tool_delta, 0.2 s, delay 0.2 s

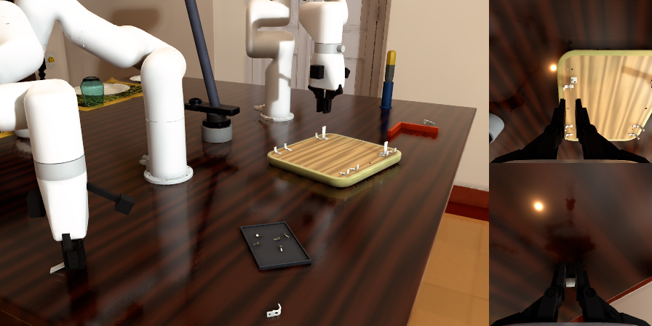R -292 424 682, 0 100 0, 25 0 -97, 14. L 236 319 1335, 0 100 0, 70 0 -71, 14. Camera 454, 0 35 93, 100 0 0

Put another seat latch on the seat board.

R500500497500500500486 L500500499500499501500
